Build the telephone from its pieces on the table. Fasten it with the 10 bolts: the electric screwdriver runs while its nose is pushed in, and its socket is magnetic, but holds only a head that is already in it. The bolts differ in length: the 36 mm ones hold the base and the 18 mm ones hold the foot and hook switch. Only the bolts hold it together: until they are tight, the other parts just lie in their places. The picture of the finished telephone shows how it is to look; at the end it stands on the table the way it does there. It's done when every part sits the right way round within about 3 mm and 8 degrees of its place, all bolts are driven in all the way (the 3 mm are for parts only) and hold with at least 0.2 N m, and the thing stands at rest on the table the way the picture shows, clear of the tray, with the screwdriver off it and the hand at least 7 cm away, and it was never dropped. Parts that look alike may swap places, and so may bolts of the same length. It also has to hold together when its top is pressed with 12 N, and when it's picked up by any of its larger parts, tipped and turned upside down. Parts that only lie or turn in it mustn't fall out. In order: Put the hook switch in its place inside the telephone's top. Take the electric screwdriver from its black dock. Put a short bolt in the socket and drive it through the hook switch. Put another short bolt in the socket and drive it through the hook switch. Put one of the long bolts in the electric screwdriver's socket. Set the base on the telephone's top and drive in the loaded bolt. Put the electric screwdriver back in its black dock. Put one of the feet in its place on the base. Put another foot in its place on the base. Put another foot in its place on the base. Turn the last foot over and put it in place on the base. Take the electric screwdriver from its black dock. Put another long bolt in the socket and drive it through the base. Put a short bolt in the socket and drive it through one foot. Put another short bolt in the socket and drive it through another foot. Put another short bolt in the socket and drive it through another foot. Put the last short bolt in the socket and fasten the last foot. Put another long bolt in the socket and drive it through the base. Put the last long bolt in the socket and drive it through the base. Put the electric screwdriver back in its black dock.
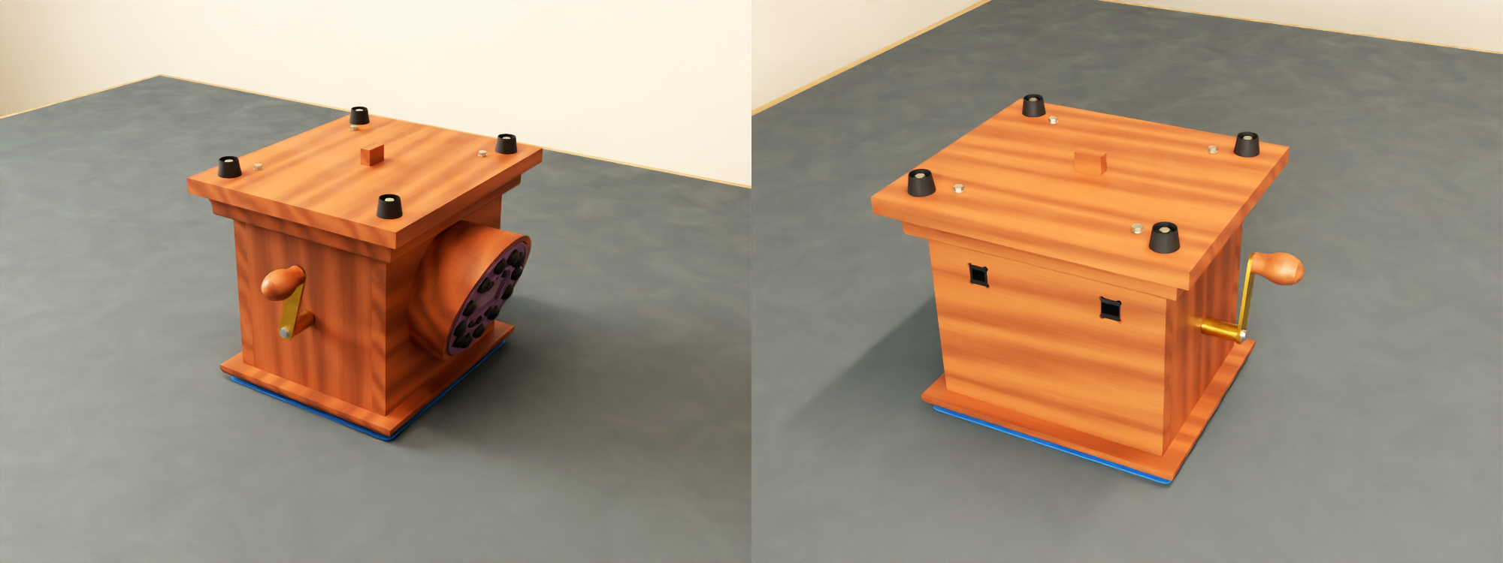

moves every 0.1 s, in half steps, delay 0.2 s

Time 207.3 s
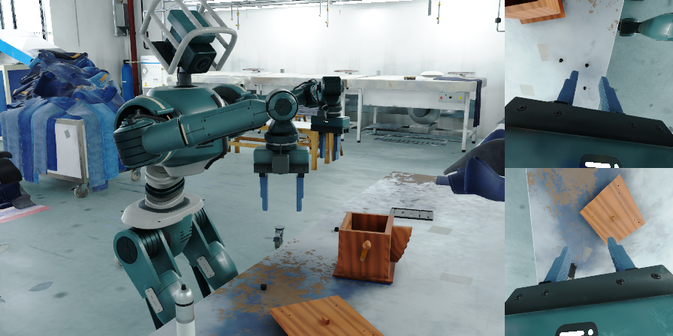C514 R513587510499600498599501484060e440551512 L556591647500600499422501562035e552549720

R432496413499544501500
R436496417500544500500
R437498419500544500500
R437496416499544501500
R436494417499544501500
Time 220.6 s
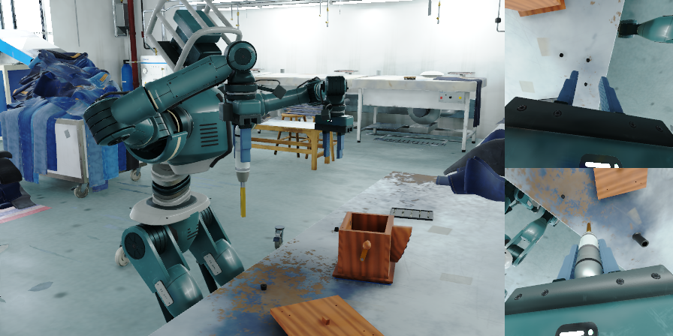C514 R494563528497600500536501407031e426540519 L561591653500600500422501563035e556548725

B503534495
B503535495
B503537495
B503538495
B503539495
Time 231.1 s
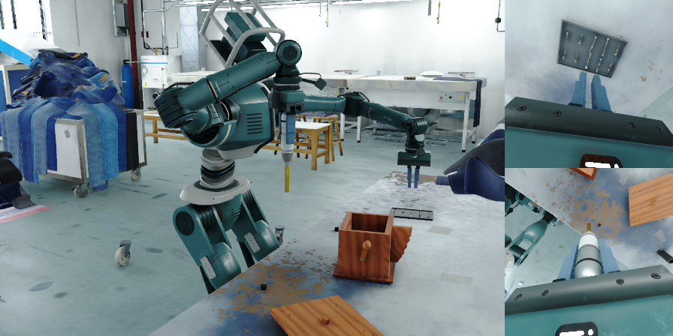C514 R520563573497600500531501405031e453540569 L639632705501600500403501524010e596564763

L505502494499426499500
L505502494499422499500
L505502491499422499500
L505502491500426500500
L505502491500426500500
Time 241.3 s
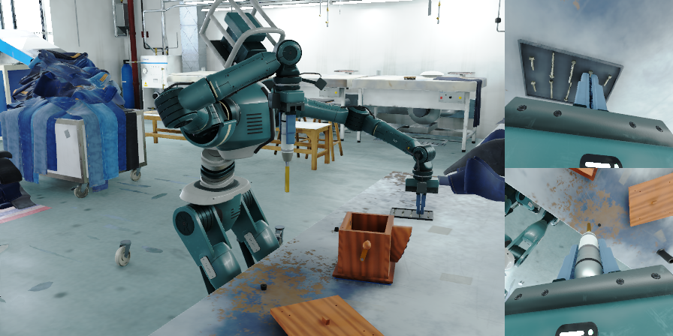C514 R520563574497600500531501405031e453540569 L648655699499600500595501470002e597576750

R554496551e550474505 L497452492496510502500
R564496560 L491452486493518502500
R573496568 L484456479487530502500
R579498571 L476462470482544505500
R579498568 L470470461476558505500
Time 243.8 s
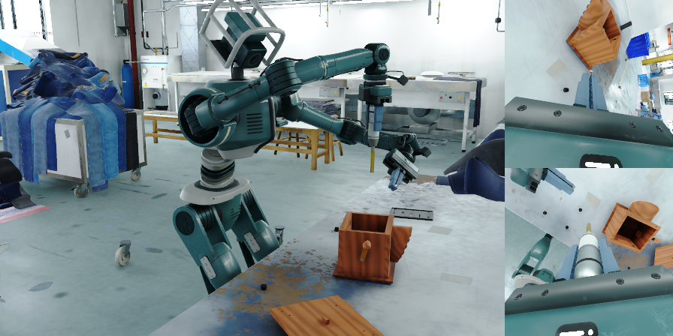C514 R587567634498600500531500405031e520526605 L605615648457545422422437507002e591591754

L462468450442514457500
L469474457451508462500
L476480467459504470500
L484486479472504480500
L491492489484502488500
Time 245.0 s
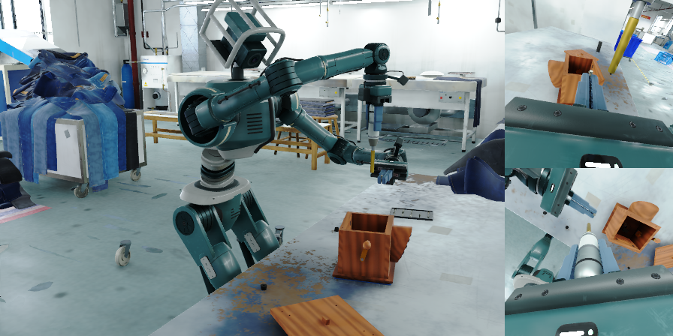C514 R587567634498600500531500405031e520526605 L593606631456509411410500544002e582607745

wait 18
R504498498
R517498491
R529500486
R531504485
R525510488
R515514492
R506514497 L500498500
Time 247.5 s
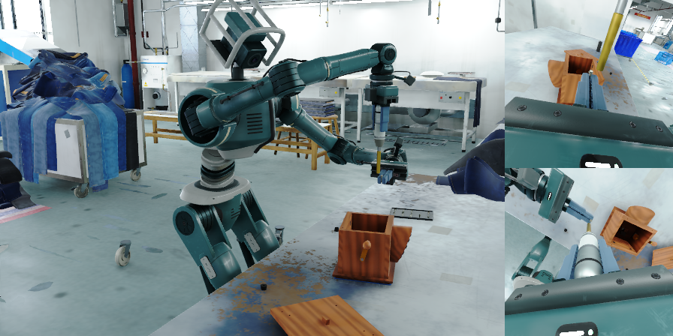C514 R592567631497600500531501405031e523527608 L593606631456509411410500544002e582607745

R500516500
R500518500
R500516500
R500514500
hold
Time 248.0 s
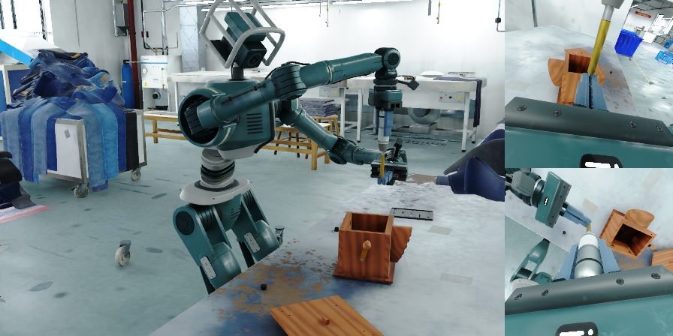C514 R594570631498600500531501405031e524529608 L593606632456510411410500544002e582607745

hold
R500506500
R499504501
R499498501
R499496501
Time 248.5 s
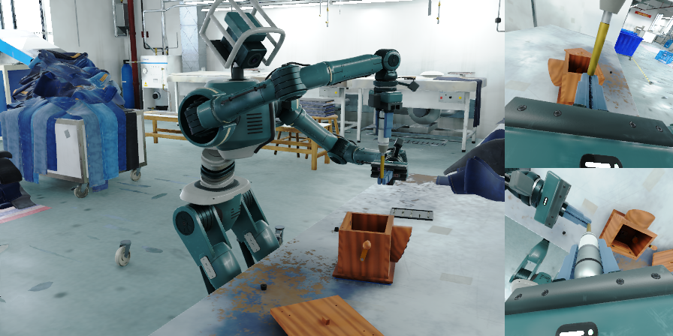C514 R594571631498600500531501405031e524530608 L593606632456510411410500544003e582606745

hold
R500502500
hold
hold
hold
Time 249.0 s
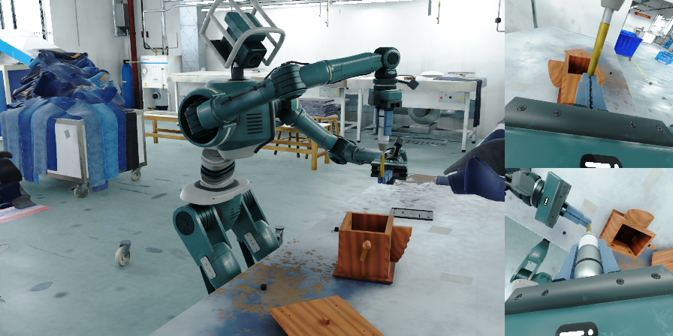C514 R594570631498600500531500405031e524529609 L593606631456510411410500544002e582607745

hold
hold
hold
hold
hold
hold
hold
hold
L500498500
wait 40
L500498500500500500515
L500498500500500500512
hold
hold
hold
hold
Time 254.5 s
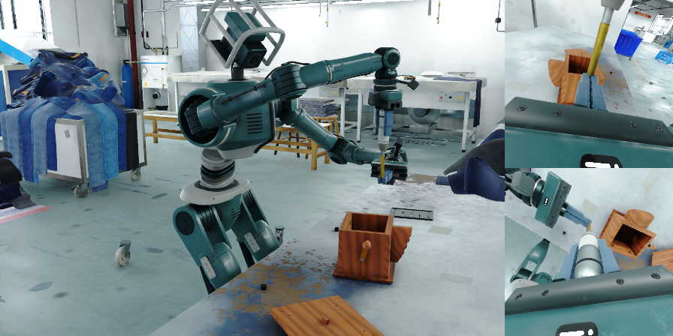C514 R594570631498600500531500405031e524529609 L593606631456510411410500544002e582606745

hold
hold
hold
hold
hold
hold
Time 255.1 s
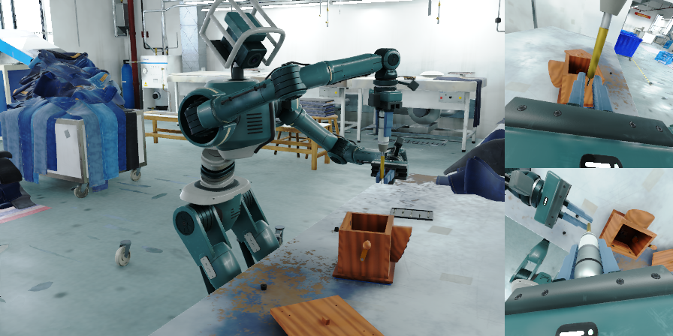C514 R594570631498600500531500405031e524529608 L593605631456510411410500544014e582606745

hold
R500492500
R499488499
R494482492
R491480480 L502500504
R483478462 L506500514
R474480446 L515500528503500497497
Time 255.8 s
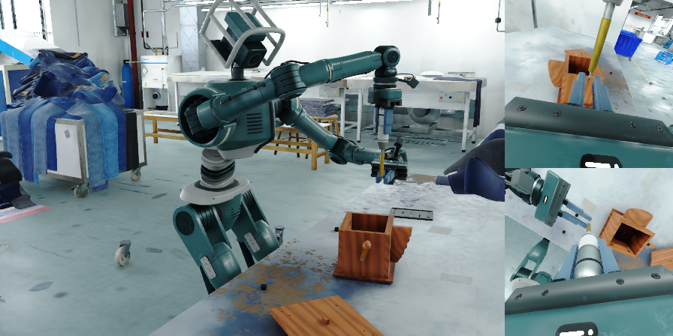C514 R593568629498600500531500405031e523529608 L593606632456510411410500544014e582607745

R465486426 L525508540511500494500e514476535
R457492411 L537516551521498492500
R457496408 L550524563531498488500
R457498411 L560532573540498483500
R456498410 L568536577549496480500
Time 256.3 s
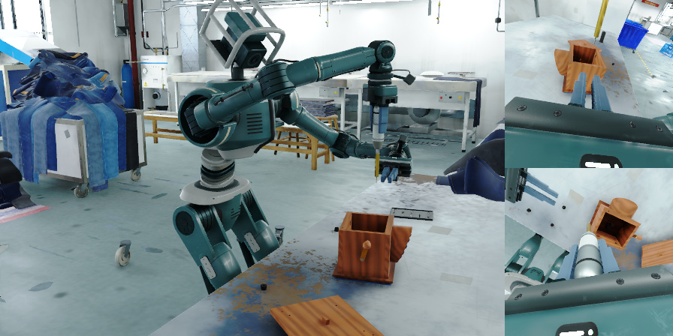C514 R585565612498600500531500405031e515527597 L600608641458521412410499543011e584602751

R456500410 L568540574550496479500
R459510418 L573542577553496478500
R465526432 L579544579556496475500
R474546454 L581544581556494475500
R482560469 L579544582556494475500
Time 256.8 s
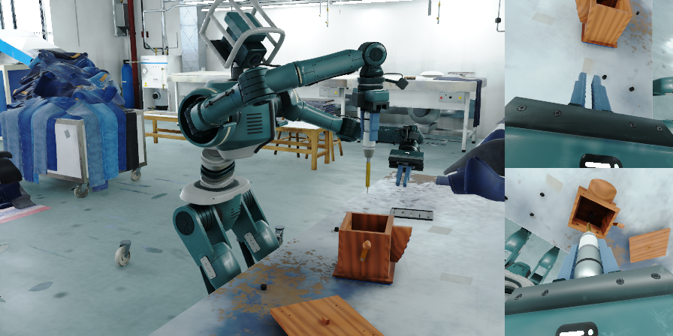C514 R574566589498600500531501405031e503530585 L618618661468564430408498540011e591588759

R491572486e482526481 L578542587557496477500
R496580496 L575538587557496477500
R497584500 L572538584554496477500
R497582500 L568540580550496479500
R499572499 L557546565542498482500
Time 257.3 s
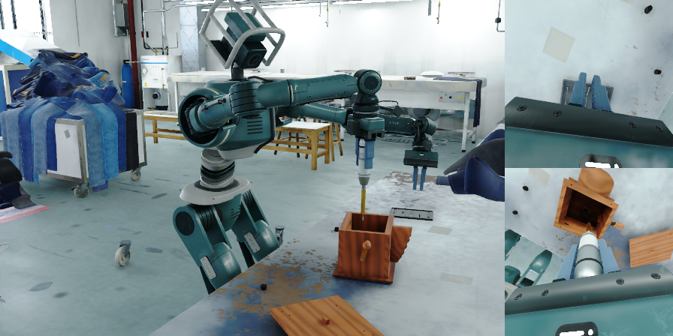C514 R571585583498600500531500405031e497537578 L638629684488595470406499534011e595577755

R501558499 L545552545532498486500
R501538499 L528552526521500489500
R500522500 L513544509511500494500
L504532501
L500520497
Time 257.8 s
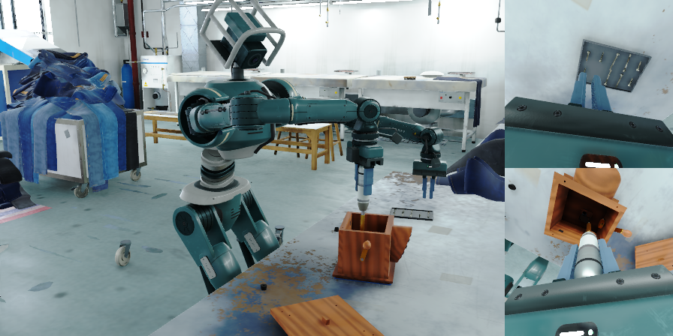C514 R571600583498600500531500405031e496544576 L650640697501600499405501532011e597576747

R500498500 L500510497
hold
hold
hold
hold
hold
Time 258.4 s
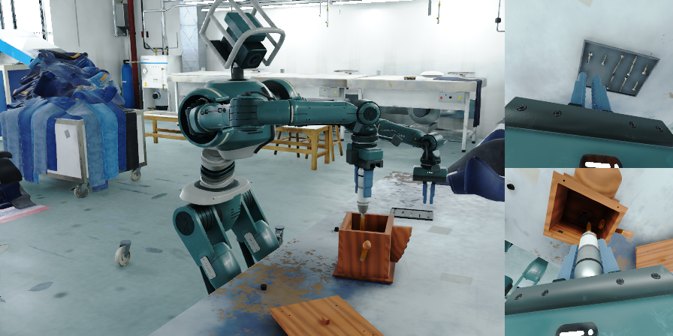C514 R570601583498600500531500405031e496545576 L651644696501600500405501532011e596578745

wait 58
R501502501 L499506499
R503512500 L497514494
R504522501 L497524489
R504530501 L498534484
R504528501 L497536483
R503520500 L498528487
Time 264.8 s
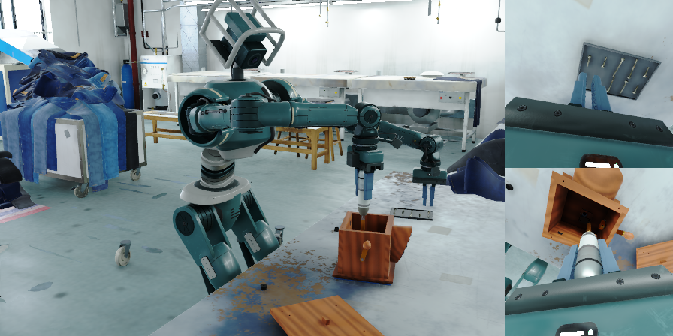C514 R571604583498600500531500405031e497546576 L650647695501600500405501532011e596579744

R500512500 L500520492
R499510501 L500514497
R499512501 L500510500
R500514500 L499506501
R500512500 L497504500
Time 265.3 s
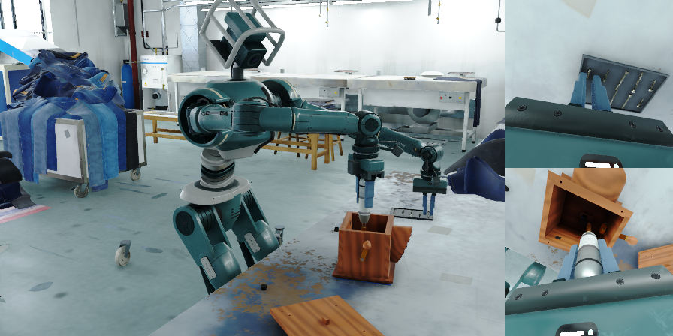C514 R572609583498600499531500405031e497549576 L650654692501600500405501532011e595582739

L494504500
R499510499 L497504500
L500504500
L501504499
hold
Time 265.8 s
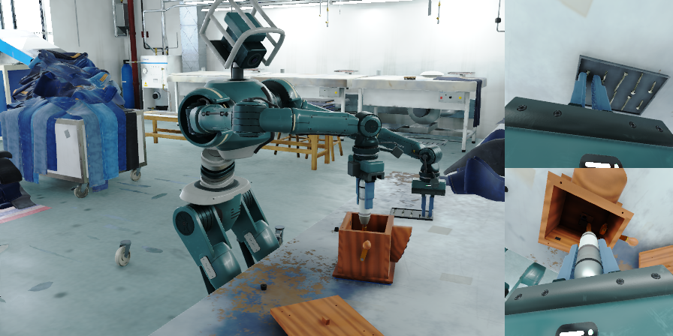C514 R572609583498600499531500405031e498549576 L649655693501600500405501532011e595583740

L501502499
hold
hold
hold
hold
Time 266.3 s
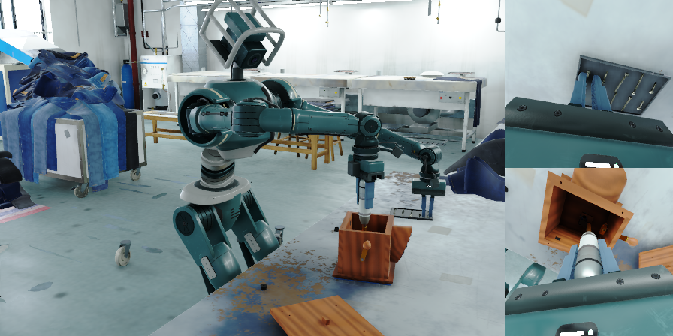C514 R572609583498600500531500405031e498549576 L649655693501600500405501532011e595583740

hold
hold
R499510499
hold
hold
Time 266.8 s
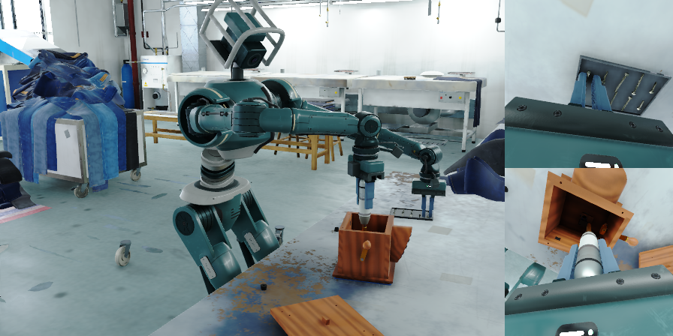C514 R572609583498600500531500405031e498549576 L649655693501600500405501532011e595583739

R500510500
R499510501
hold
hold
R497510500
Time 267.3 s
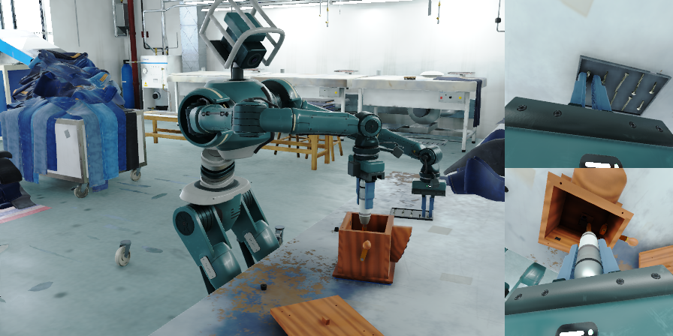C514 R572609584498600499531500405031e498549576 L649655693501600500405501532011e595583739

hold
R496510499
R497510497
hold
R500510497
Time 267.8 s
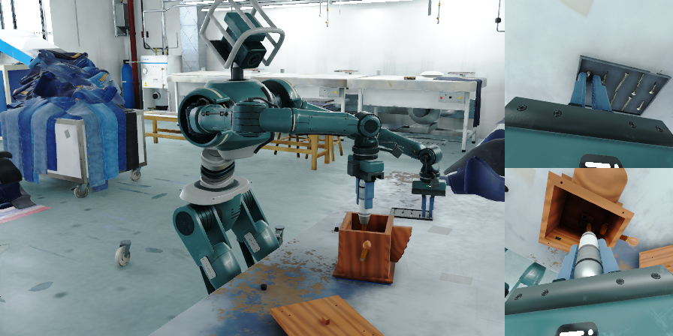C514 R572609584498600499531500405031e497549576 L649655693501600500405501532011e595583739

R501510499
hold
hold
hold
hold
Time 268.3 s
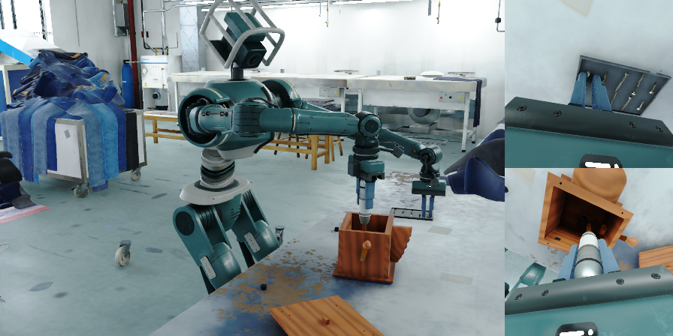C514 R572609583498600500531500405031e498549576 L649655693501600500405501532011e595583739

hold
hold
hold
hold
hold
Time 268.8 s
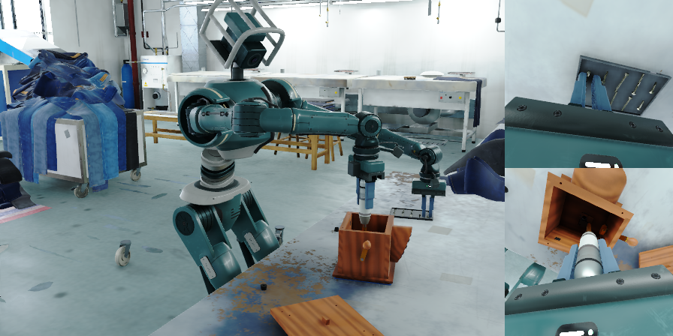C514 R572609583498600499531500405031e498549576 L649655693501600500405501532011e595583739

R499510501
hold
hold
R496510502
hold
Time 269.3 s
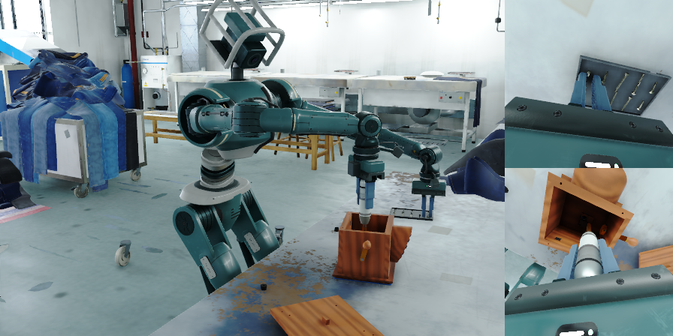C514 R572609584498600499531500405031e498549576 L649655693501600500405501532011e595583739

R496510499
hold
R498512496
hold
hold
